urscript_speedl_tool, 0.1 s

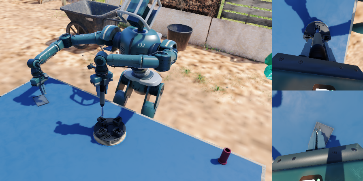R -565 902 1207, 17 98 -11, -31 -6 -95, 3. L -138 710 975, 0 100 0, 77 0 64, 35. Base. Camera 980, 4 57 82, 100 -7 0

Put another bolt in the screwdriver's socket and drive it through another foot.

speedl(in_tool([0.233, -0.008, 0.070, -0.22, 0.71, 0.19]), a=5) # right
rq_move(255) # right
speedl(in_tool([0.054, 0.028, -0.023, 0.01, 0.00, -1.06]), a=5) # left
rq_move(254) # left
set_base([0.000, 0.000, 0.00])
